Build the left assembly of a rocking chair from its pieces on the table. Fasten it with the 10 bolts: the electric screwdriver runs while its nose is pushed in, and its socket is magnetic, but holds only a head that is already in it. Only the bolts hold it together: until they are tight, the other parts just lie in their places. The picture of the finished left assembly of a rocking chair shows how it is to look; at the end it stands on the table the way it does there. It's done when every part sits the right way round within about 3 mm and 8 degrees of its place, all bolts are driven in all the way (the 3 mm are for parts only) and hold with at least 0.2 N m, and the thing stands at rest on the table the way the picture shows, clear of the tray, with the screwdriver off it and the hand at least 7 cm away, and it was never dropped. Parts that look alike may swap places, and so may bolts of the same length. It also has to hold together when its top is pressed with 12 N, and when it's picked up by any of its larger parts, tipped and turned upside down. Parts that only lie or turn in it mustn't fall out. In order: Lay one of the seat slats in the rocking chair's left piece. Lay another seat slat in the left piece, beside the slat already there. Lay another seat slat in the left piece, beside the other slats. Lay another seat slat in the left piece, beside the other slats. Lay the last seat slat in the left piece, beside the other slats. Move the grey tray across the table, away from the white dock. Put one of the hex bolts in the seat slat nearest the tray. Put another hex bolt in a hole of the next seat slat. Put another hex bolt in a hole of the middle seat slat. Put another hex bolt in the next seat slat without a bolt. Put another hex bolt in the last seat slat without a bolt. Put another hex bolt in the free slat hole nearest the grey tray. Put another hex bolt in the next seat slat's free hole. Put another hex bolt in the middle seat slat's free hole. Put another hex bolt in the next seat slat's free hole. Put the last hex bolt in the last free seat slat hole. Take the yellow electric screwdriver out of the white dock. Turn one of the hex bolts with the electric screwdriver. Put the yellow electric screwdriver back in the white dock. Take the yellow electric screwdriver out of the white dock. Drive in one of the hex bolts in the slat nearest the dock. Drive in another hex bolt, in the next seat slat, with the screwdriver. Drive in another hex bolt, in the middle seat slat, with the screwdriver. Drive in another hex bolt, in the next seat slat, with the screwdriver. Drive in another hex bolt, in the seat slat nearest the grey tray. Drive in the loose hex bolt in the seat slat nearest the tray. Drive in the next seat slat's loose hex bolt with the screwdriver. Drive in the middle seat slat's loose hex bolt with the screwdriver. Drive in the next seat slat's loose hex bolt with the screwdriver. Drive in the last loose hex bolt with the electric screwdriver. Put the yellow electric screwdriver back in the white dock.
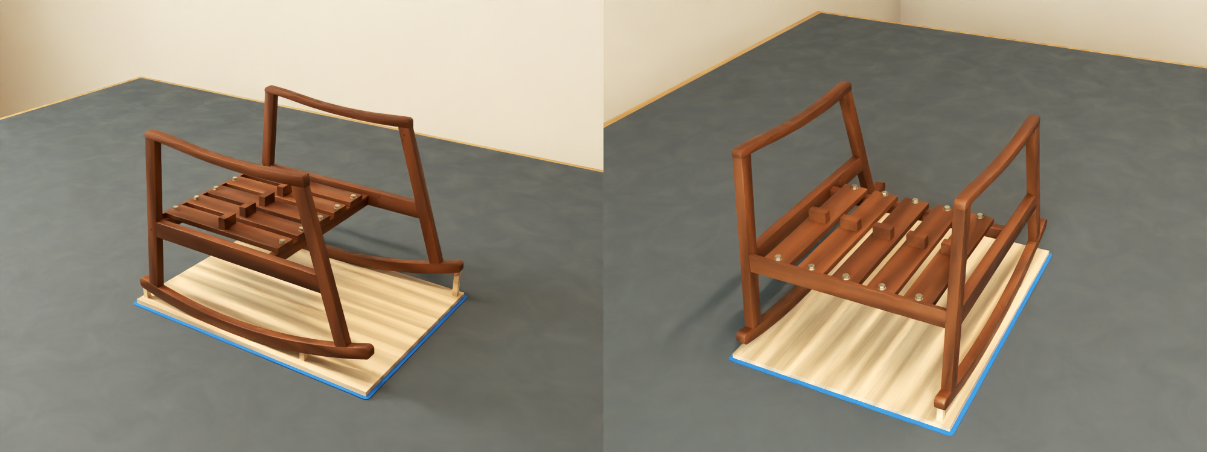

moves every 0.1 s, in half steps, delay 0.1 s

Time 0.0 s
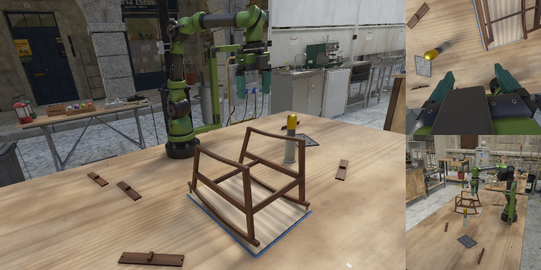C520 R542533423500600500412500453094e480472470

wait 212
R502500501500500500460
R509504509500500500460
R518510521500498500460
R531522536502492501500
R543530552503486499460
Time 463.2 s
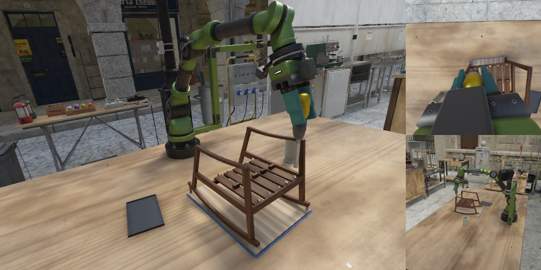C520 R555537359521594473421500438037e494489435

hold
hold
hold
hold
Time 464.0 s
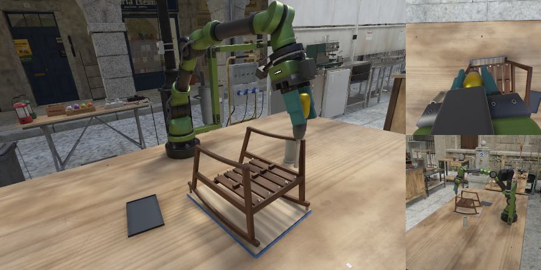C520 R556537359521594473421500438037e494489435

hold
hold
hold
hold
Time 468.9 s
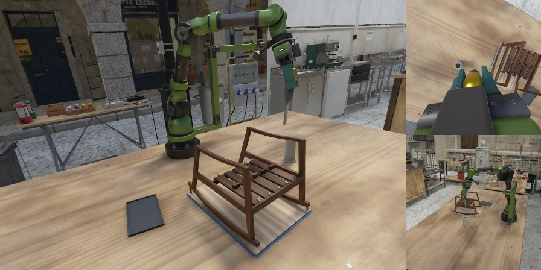C520 R575531423525595480456492410037e489475463

R536568566512486486500
R523570543508492493500
R511576522504496497500
R506586505
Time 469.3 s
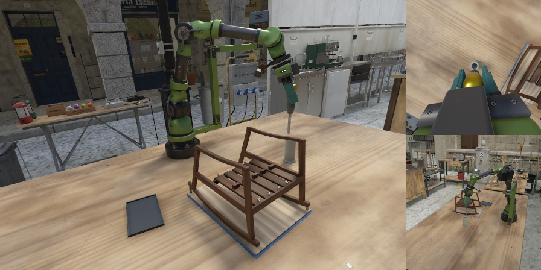C520 R581547433532594487463500407037e490476463

R502586501
R499574497
R498552499
R500534500
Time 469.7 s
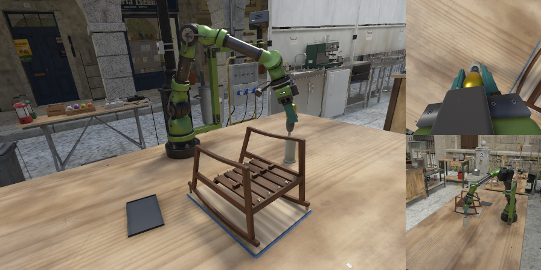C520 R581563433532594487463500407037e494478460

R500520500
R500514500
R500510500
R498508499
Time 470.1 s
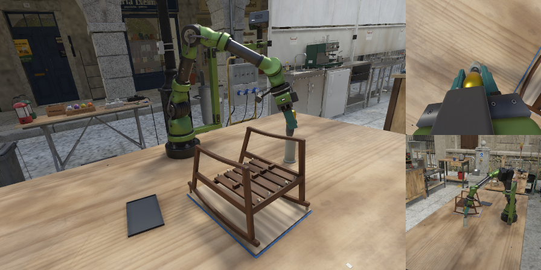C520 R581567433532594487463500407037e496479459

R498504499
hold
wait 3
R500500500
R500504500
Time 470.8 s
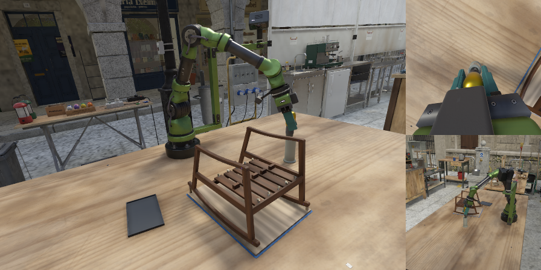C520 R581568433532594487463500407037e496479459

R502508501
R502508501
R502512501501500498520
R500512500501500498500
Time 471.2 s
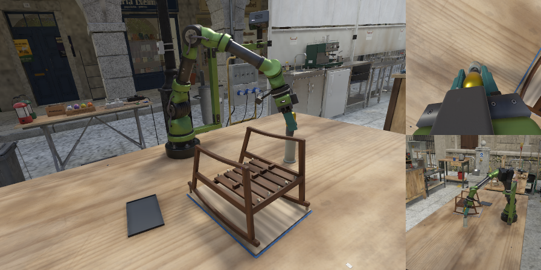C520 R581568433532594487463500407037e496479458

hold
R499512502
hold
hold
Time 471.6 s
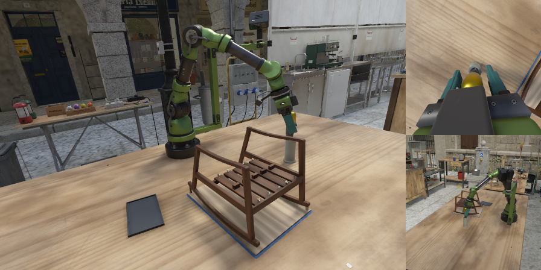C520 R581570433532594487463500407057e497479458

hold
R500500500
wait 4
R500498500
R497486501
R492474503
R488460505
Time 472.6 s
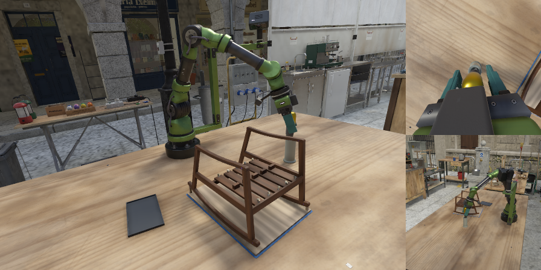C520 R581568434532594487463500407057e495478459

R485450508
R482446509
R482448509
R486460506
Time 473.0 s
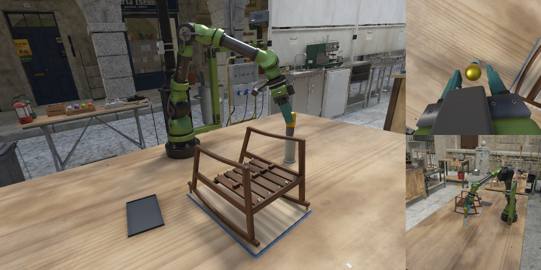C520 R577557435533594487463500407057e488475464

R492476503
R497488501
hold
hold
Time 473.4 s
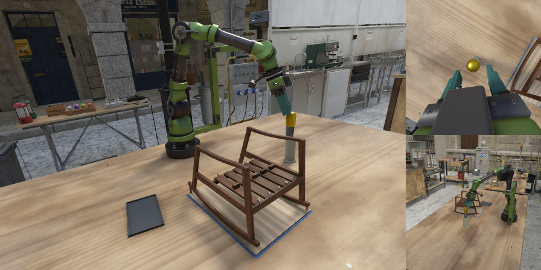C520 R576552436533594487463500407057e487474465

hold
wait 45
R500504500
R505512498
R510518498
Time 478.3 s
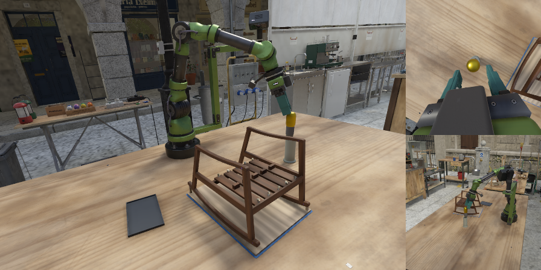C520 R576554436532594487463500407057e487475465

R511516497
R508514497
R506514497
R504510497
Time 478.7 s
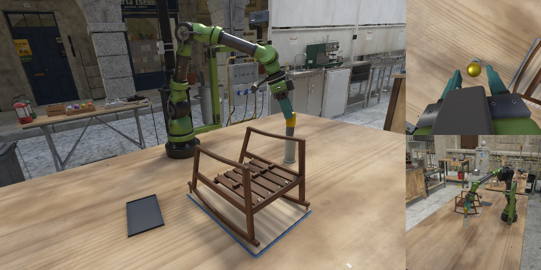C520 R578557435532594487463500407057e490476463

R503504499
hold
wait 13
R500502500
R503512499
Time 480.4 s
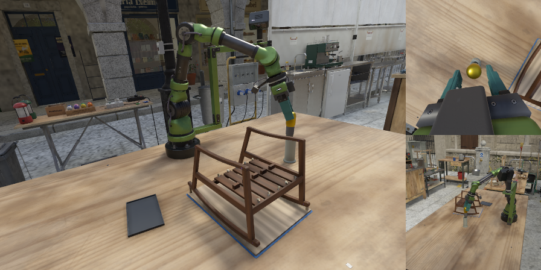C520 R579558435532594487463500407057e490476463

R506524497
R509532496
R509532496
R508528497
